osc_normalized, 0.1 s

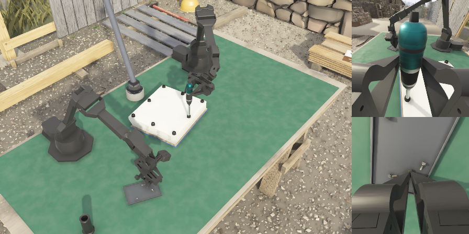R 512 -379 15, 0 0 -100, -99 11 0, 2. L 383 18 213, 1 -98 -22, -100 -1 0, 31. Camera 1256 -977 1271, -51 53 -67, 73 69 -1

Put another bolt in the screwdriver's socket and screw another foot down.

[0.000, 0.000, 0.000, 0.000, 0.000, 0.000, 1.00, 0.000, 0.000, 0.000, 0.000, 0.000, 0.000, 0.19]
